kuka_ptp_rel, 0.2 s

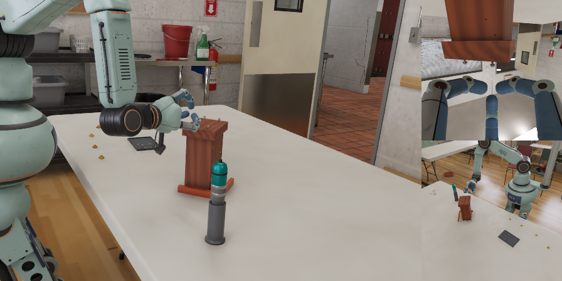R joints 62 54 113 95 88 132, 420 -294 239, 92 38 -7, -29 81 51, 15, tips 0 -16 132, 13 8 132, -13 8 133. Torso joints 321. Base. Camera -101 -1245 494, 50 81 -29, 86 -51 6

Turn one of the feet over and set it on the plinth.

PTP_REL {A1 0.56, A2 -0.96, A3 0.77, A4 -1.12, A5 -0.24, A6 0.05}
